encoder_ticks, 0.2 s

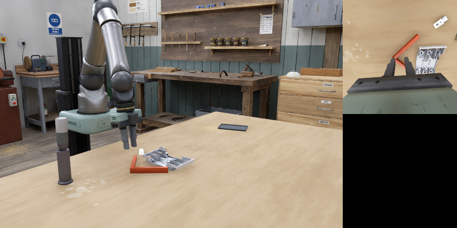R joints 20 34 -7 108 13 32 -35, 519 -210 89, 13 0 -99, 2 100 1, 25. Torso joints 485. Base. Camera 1279 -928 430, -61 76 -22, 78 62 0
2272,2436,1970,3273,2200,2416,1652,25,485,0,0,2048

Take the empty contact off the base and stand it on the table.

2197,2497,1933,3179,2183,2489,1760,25,485,0,0,2048
